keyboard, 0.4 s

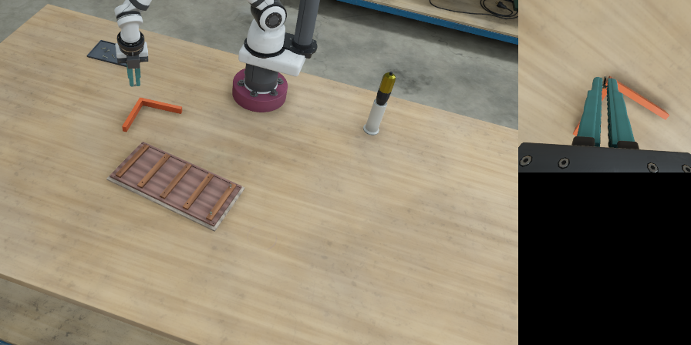R -276 942 1151, -6 98 18, 97 2 25, 6. Camera 1781, 7 75 66, 100 -9 0

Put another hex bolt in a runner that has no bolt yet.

> d33 r9 s86 k11 q3 l3 x6
